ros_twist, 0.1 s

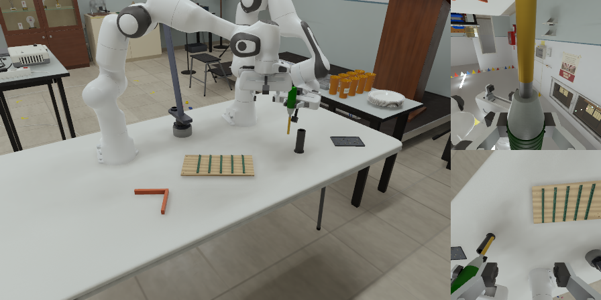R 492 128 327, 0 0 -100, -62 -78 0, 64. L 498 272 269, 43 -90 0, 90 43 0, 36. Camera 1429 -677 786, -73 48 -49, 55 83 0

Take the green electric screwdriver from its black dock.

right_twist: {linear: {x: 0.061, y: 0.072, z: 0.146}, angular: {x: 0.00, y: 0.00, z: 0.00}}
right_gripper: {position: 0.064}
left_twist: {linear: {x: 0.042, y: -0.185, z: -0.033}, angular: {x: -0.07, y: -0.04, z: -0.16}}
left_gripper: {position: 0.000}
